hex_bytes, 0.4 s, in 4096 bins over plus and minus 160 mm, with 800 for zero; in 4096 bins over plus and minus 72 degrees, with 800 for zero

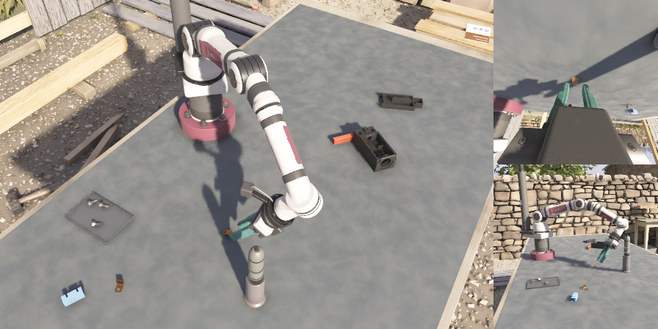R -17 837 572, -52 81 27, -46 0 -89, 26. Camera 880, 0 73 68, 100 0 0

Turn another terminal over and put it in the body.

7A97ED9B080780080BAD2
